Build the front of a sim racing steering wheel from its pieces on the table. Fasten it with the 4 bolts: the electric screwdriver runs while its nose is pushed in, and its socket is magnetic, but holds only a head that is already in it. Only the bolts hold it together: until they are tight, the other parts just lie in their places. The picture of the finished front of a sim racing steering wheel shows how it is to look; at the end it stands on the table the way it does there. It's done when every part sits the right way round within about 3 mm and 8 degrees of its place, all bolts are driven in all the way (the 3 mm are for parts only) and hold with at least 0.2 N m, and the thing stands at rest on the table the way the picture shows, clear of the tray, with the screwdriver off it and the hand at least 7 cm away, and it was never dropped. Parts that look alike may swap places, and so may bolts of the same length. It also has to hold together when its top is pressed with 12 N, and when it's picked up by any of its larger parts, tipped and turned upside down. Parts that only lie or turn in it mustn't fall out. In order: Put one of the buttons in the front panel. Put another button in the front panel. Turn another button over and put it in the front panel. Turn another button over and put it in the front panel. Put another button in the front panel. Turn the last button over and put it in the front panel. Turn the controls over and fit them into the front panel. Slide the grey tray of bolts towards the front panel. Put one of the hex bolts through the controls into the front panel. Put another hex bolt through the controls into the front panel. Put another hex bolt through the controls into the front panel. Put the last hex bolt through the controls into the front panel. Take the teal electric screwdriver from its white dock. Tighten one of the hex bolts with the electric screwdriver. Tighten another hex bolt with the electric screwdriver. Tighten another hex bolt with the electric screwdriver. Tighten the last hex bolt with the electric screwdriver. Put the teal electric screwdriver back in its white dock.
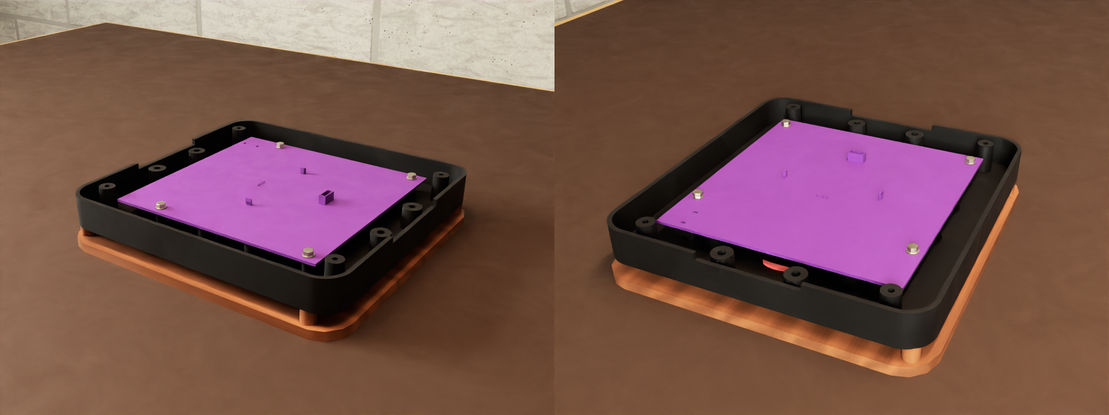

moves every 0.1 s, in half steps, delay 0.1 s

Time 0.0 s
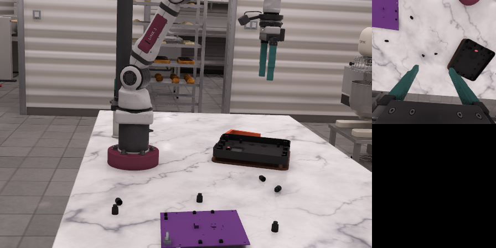C513 R560543607500600499491501600080

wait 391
R500504500500498500460
R501514502502490499460
R503528500505480497460
R504542499507472495460
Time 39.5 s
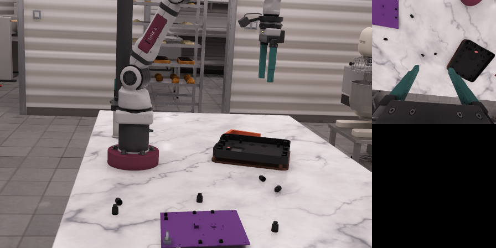C513 R560545607500600500486500599070

R506550501508466494464
R505552504508464494500
R503554505508462494500
R502554503507462493500
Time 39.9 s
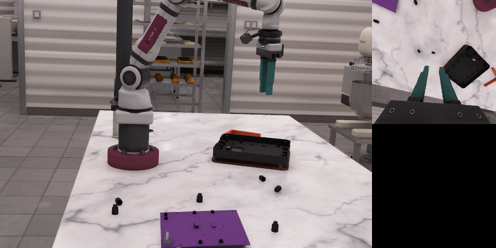C513 R561555608503600506462496593027

R504552502507462493500
R506552501508462494500
R504556499508462494500
R503558500508462494500
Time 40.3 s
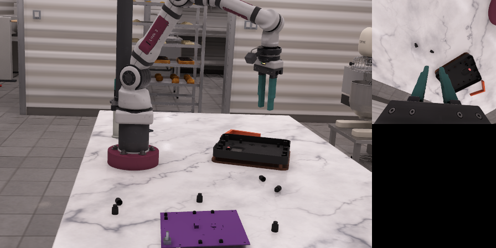C513 R562567608505599513438492578027

R502556503507462493500
R502554503507464493500
R504554502508464494500
R504554502508462494500
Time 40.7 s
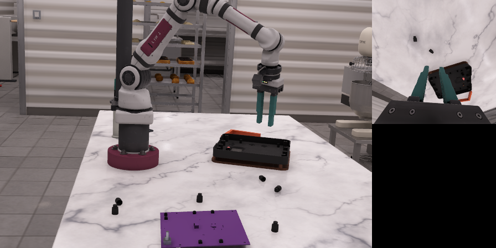C513 R563579609504598520419492558027

R504556502508462494500
R506556501507462493500
R506554501507462493500
R504554502507462493500
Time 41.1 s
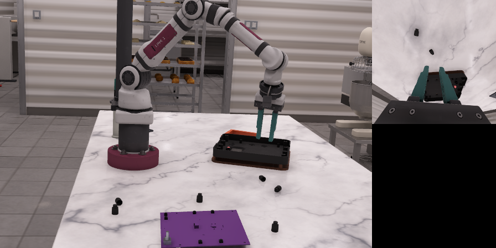C513 R564591609501596527406492532027

R502554503508462494500
R503556500508462494500
R503556500507462493500
R503554500507464493500
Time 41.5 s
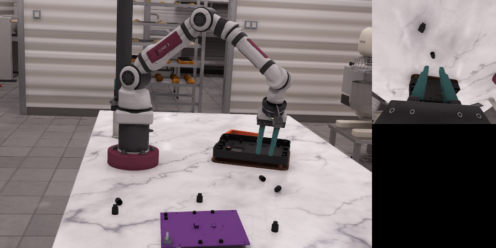C513 R564603609496594533400495504027

R503552500507466493500
R503550500507470495500
R503544500505476497500
R501532502
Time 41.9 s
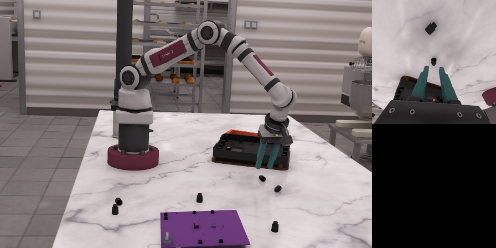C513 R565613610491593537402499480027

R501522502
R500510500499500498500
hold
hold
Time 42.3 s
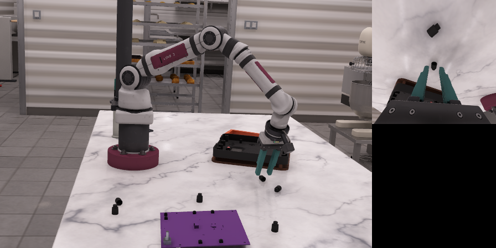C513 R565617610491593537403500477027

hold
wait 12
R500504500
R500512500
R501520502
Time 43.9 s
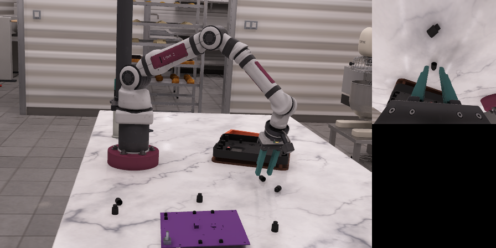C513 R565618610491593537403500477027

R501522502
R502518499
R500512497
R500508500500500500483
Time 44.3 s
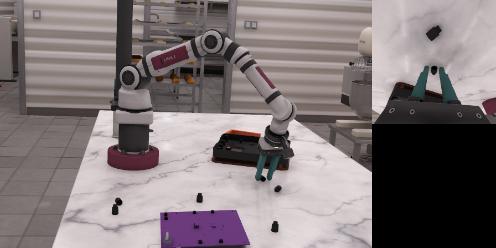C513 R565622610491593537403500477027

hold
hold
hold
hold
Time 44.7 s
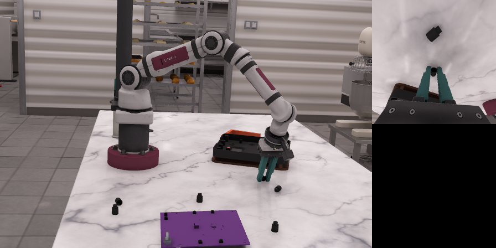C513 R565622610491593537403500477015

R500500500499500498494
hold
hold
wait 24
R500494500
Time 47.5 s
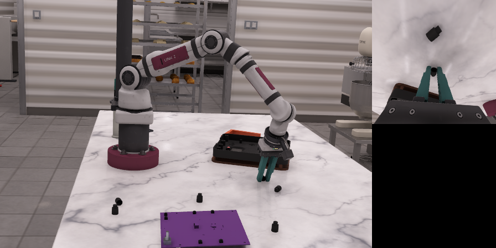C513 R565622610492593536403500477015

R500484500
R500472503
R500460507493500500500
R500448514484502499500
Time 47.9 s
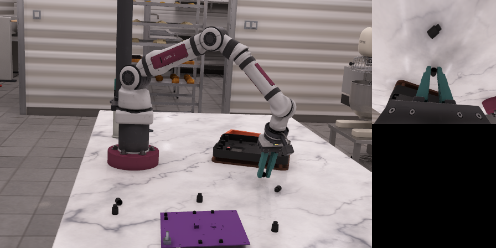C513 R565618610492593536403501477015

R502434523475502496500
R501430529469502497500
R502442530466500497500
R503460532465502495500
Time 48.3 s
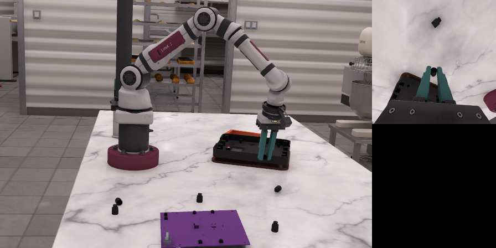C513 R566605615495598517402499479015

R503480535465502495500
R503492535465502495500
R504498534468502496500
R504498534468502496500
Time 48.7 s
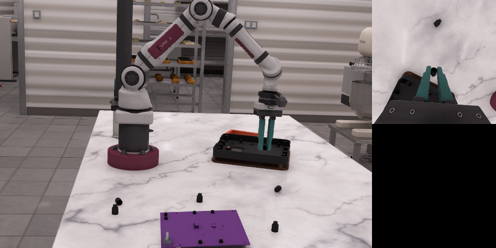C513 R566601622499600491402497480015

R504498534467502494500
R504500534467502494500
R504502534465502495500
R504502534465502495500
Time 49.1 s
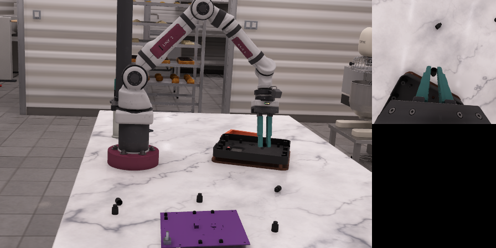C513 R567601629503594467402496482015

R504500534464502494500
R504498534463502492500
R505498535463502492500
R504498537464502494500
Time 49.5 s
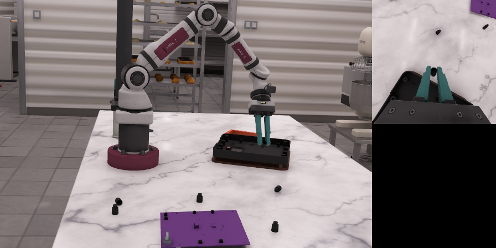C513 R569600636506582443401497485015

R503500535464502494500
R503502535462502495500
R504508537461502493500
R504516537461502493500
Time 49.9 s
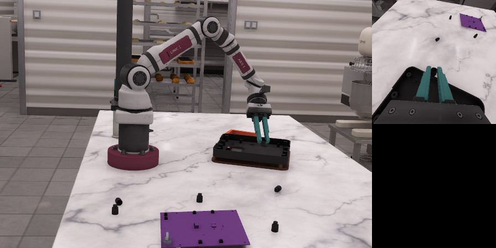C513 R569600644508564423401497487015

R504526537462502495500
R503532532465500495500
R502536528472500495500
R501536519479500495500
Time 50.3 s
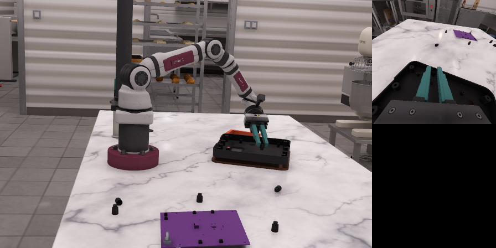C513 R570606651509541409401498489015

R501528509
R501518504
R501510502
hold
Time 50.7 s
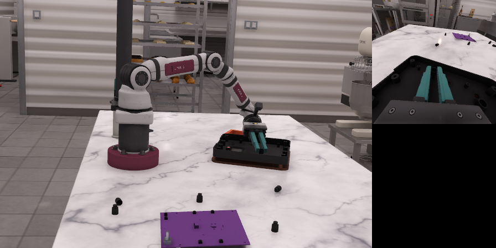C513 R570611653509535407401499490015

hold
hold
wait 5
R500500500498500501500
hold
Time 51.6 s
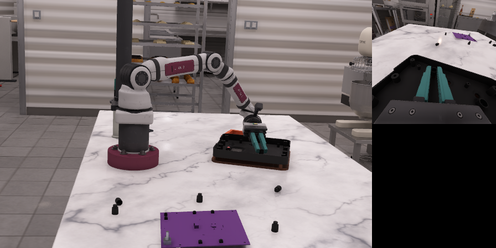C513 R570611653509535407401499490015

hold
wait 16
R500500500502500499500
R499504498504500499500
R499506498506500498500
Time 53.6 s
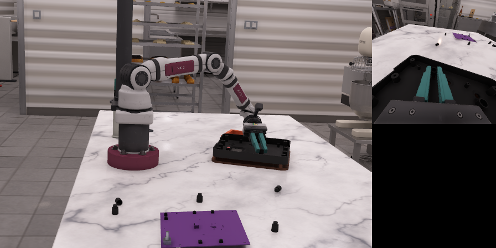C513 R570611653509535407401499490015

R499506498507500500500
R499506498507500500500
R499506498507500500500
R499506498
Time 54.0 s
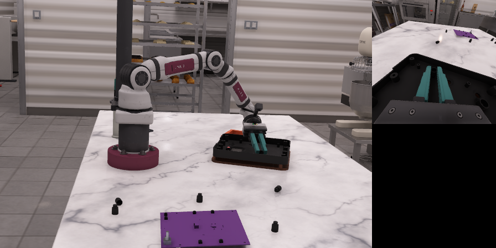C513 R570613653510539408401500489015

R500504500
R500504500
R500506500
R500506500
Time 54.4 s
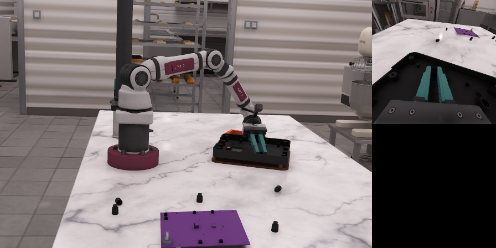C513 R570614653510540409401500490015

R500504500
R500504500
R500504500
hold
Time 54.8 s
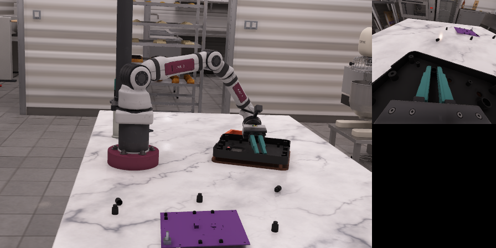C513 R570615653510540409401500490015

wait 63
R500500500500500500514
R500500500500500500507
hold
hold
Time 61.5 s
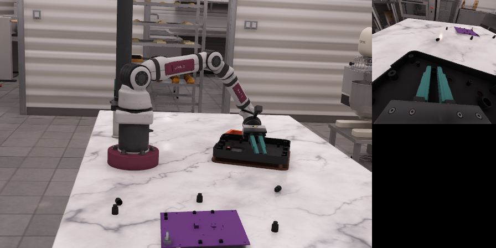C513 R570615653510540409401500489016

R500498500
R500486500
R500472497502502499500
R501462484502506499500
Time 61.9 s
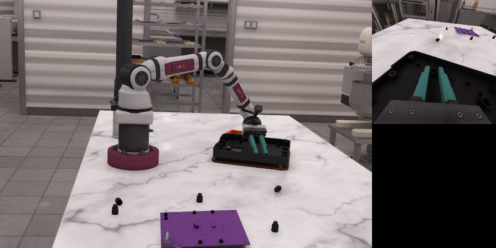C513 R570614653510540409401500489022

R503456469502510499505
R503452449504516499500
R503452432506522498500
R506466418508528497500
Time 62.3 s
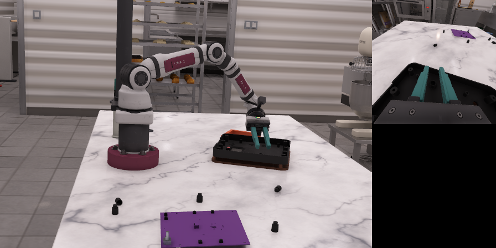C513 R570605647504543410400501496027

R509480408509530499500
R508490404509530499500
R510494403508530497500
R510500400508530497500
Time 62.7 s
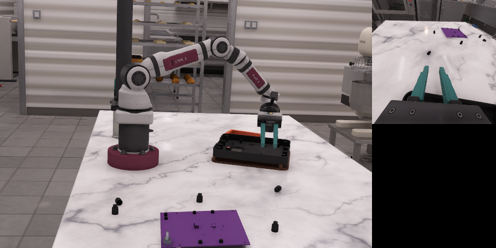C513 R572600628486549414401502517027

R509504398508530497500
R506510401508528497500
R502520406508526497500
R502540413506522498500
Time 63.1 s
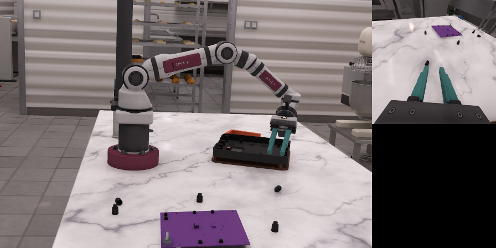C513 R573601607469555422408502539027

R504554422505520497500
R502558440503514498500
R501552460502508499500
R501538480
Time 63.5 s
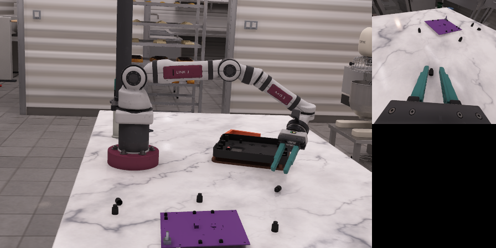C513 R573610591458558431415501552027

R500524493
R502512499
hold
hold
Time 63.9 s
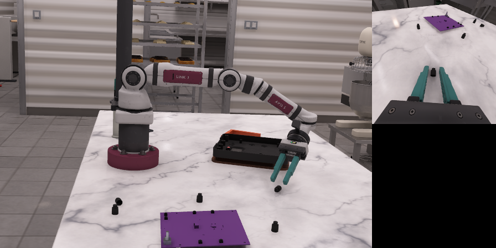C513 R573616589457558431415501553027

hold
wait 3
R500500500500502500500
hold
hold
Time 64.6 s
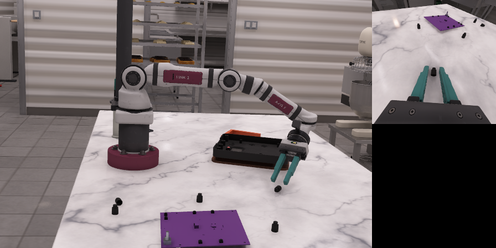C513 R573616589457559431415501553027

hold
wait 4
R498508501
R498516501
R500520500
